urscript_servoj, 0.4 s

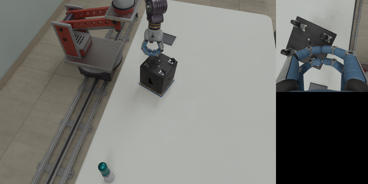R joints 56 29 94 -9 44 126, 636 -542 212, 3 -26 -97, -100 -8 -1, 0, tips 18 -7 130, 18 6 129, -18 9 131, -18 -9 131. Torso joints 355. Base. Camera 761 -1283 1001, -14 52 -84, 97 26 0
servoj([0.9712, 0.5112, 1.6331, -0.1656, 0.7743, 2.1980])
rq_move(255)
set_thumb([0.018, -0.007, 0.130])
set_index([0.018, 0.006, 0.129])
set_middle([-0.018, 0.009, 0.131])
set_ring([-0.018, -0.009, 0.131])
set_torso([0.355])
set_base([0.000, 0.000, 0.0000])

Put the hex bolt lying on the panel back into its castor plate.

servoj([1.0091, 0.4839, 1.6603, 0.0634, 0.7200, 1.4728])
set_thumb([0.018, -0.005, 0.129])
set_index([0.018, 0.004, 0.128])
set_middle([-0.018, 0.004, 0.129])
set_ring([-0.018, -0.004, 0.128])
